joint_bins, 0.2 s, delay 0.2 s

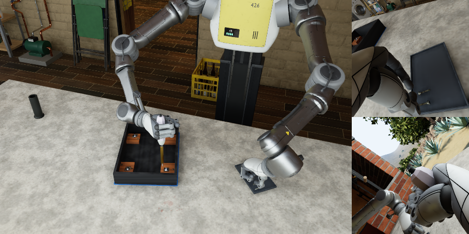R joints 46 50 -74 78 22 44 131, 665 -113 227, -30 95 5, 95 30 4, 0, tips 23 66 114, 22 45 69, 6 44 69, -11 40 64. L joints 64 29 -67 50 111 -83 -100, 665 165 28, -4 3 -100, 57 82 0, 0, tips 18 -39 122, 19 -62 124, 6 -47 80, -11 -44 72. Torso joints 754. Base. Camera 1455 127 863, -77 -25 -59, -32 95 0

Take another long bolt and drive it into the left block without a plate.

128 128 128 128 128 128 128 0 128 128 128 128 128 128 128 128 128 128 128 127 128 128 128 128 128 128 128 0 128 128 128 128 128 128 128 128 128 128 128 128 128 128 128 128
